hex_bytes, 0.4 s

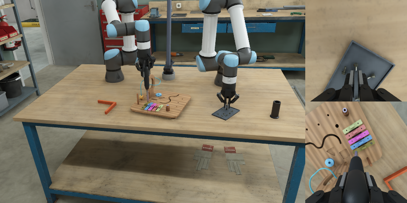R -70 569 1490, 1 100 -1, -82 0 -58, 30. L 398 756 1388, 0 100 1, 96 0 -29, 6. Camera 796, -2 46 89, 100 5 0

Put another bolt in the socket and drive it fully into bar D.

80180883E800800800C2580B7FF86C80180E7EFE7F
